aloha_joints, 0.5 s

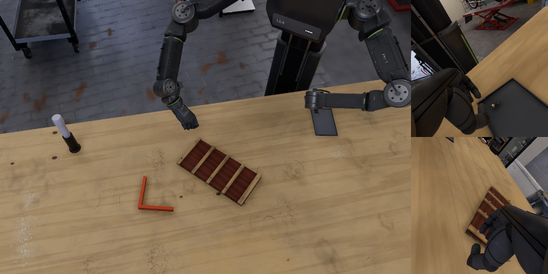R joints 68 41 -94 59 126 -55 -84, 562 -227 75, 0 0 -100, 12 99 0, 12, tips 14 22 90, 14 56 92, 5 36 62, -8 34 55, -18 33 50. L joints 62 50 -118 121 -92 68 97, 174 197 34, -11 25 -96, 92 39 0, 4, tips 15 -27 90, 15 -51 92, 5 -36 62, -8 -34 55, -18 -33 50. Torso joints 770. Base. Camera 1222 223 1200, -48 -27 -84, -50 87 1
[1.087, 0.866, -2.061, 2.112, -1.610, 1.182, 1.701, 0.06, 0.015, -0.027, 0.090, 0.015, -0.051, 0.092, 0.005, -0.036, 0.062, -0.008, -0.034, 0.055, -0.018, -0.033, 0.050, 1.189, 0.712, -1.641, 1.032, 2.196, -0.956, -1.470, 0.15, 0.014, 0.022, 0.090, 0.014, 0.056, 0.092, 0.005, 0.036, 0.062, -0.008, 0.034, 0.055, -0.018, 0.033, 0.050, 0.770, 0.000, 0.000, 0.000]

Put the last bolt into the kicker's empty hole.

[1.035, 0.887, -2.085, 2.039, -1.645, 1.139, 1.628, 0.06, 0.015, -0.027, 0.090, 0.015, -0.052, 0.092, 0.005, -0.037, 0.062, -0.008, -0.034, 0.055, -0.018, -0.033, 0.050, 1.189, 0.711, -1.641, 1.031, 2.197, -0.956, -1.470, 0.15, 0.014, 0.022, 0.090, 0.015, 0.057, 0.092, 0.005, 0.036, 0.062, -0.008, 0.034, 0.055, -0.018, 0.033, 0.050, 0.770, 0.000, 0.000, 0.000]
